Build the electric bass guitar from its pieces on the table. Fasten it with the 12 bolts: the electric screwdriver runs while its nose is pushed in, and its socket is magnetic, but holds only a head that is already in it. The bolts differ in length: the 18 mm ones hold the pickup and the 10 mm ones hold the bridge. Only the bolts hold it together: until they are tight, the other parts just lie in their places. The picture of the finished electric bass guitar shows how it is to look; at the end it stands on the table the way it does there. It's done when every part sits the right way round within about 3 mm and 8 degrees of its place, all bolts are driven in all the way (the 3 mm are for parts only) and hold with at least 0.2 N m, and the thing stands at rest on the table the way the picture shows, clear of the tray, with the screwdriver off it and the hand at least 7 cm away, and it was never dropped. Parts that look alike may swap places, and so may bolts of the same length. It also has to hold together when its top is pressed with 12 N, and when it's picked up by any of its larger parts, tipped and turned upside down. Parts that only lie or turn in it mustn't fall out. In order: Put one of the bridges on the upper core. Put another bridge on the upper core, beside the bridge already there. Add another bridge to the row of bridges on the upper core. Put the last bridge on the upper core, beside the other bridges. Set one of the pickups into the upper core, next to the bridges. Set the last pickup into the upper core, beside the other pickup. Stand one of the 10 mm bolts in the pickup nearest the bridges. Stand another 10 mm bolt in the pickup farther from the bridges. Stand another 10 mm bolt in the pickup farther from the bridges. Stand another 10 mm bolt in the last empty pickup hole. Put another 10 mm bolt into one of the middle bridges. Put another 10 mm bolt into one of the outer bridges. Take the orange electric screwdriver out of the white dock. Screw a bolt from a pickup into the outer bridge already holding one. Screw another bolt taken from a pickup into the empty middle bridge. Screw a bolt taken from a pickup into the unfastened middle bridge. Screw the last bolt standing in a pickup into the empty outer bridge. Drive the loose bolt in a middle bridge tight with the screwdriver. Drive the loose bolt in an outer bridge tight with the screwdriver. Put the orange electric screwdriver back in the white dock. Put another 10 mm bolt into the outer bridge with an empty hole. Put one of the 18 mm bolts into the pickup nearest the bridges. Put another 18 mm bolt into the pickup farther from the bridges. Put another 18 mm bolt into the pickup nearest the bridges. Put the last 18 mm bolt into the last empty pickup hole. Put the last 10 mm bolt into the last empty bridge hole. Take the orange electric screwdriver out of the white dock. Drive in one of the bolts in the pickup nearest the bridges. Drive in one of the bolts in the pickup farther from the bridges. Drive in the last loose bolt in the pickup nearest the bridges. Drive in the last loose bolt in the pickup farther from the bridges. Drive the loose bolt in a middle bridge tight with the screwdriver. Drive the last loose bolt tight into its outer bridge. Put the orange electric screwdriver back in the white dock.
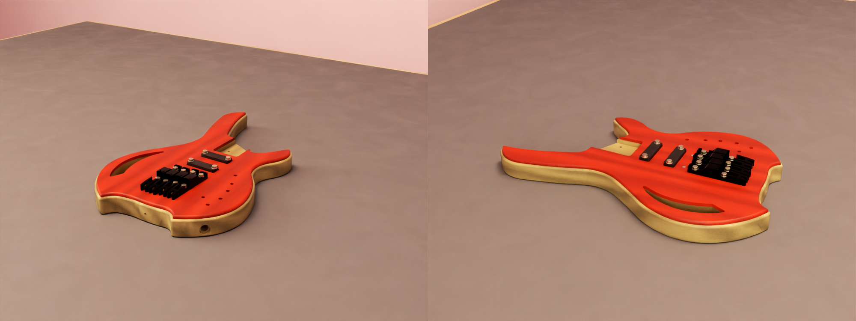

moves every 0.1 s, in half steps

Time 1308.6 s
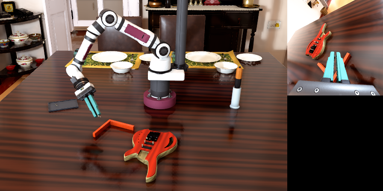C525 R449656528549554432419557487006

R570496452470474502500
R570496452470474504500
R568496452468474503500
R568496452468474503500
